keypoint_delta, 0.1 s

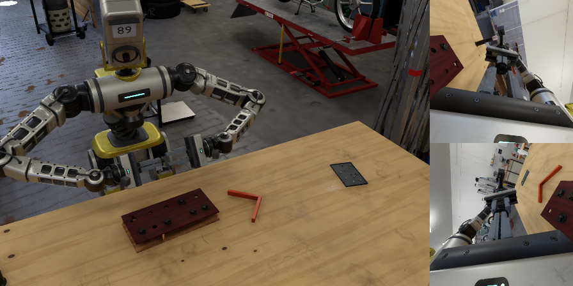R -188 799 1099, 89 0 46, 23 87 -44, 2. L -148 798 1120, -89 1 -46, -24 -86 44, 23. Base. Camera 1794, 0 55 84, 100 0 0

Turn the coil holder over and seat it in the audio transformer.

R500500500501504498499496502 L491500494500499502499499501 B500500500
